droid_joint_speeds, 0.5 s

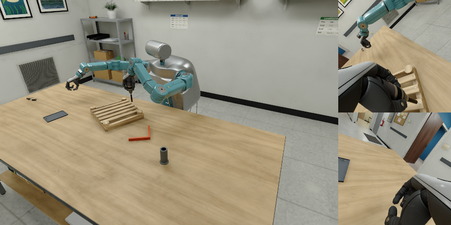R joints 108 58 -79 62 68 -55 43, 741 -504 93, 21 16 -96, 85 -52 10, 1, tips 18 35 106, 19 58 107, 6 44 74. L joints 108 16 -57 110 87 -93 22, 459 -16 184, -4 11 -99, -35 93 11, 25, tips 18 -28 123, 24 -68 124, 4 -69 124. Torso joints 103. Base. Camera 1131 1242 761, -55 -67 -49, -77 64 -2

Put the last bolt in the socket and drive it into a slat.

[-0.10, 0.00, -0.11, 0.00, -0.01, 0.18, 0.08, 0.99, 0.000, 0.000, 0.000, 0.000, 0.000, 0.000, 0.000, 0.000, 0.000, 0.15, -0.06, 0.08, -0.15, 0.12, -0.10, -0.01, 0.90, -0.002, 0.002, 0.000, 0.000, 0.000, 0.000, 0.000, 0.000, 0.000, 0.001, 0.000, 0.000, 0.000]
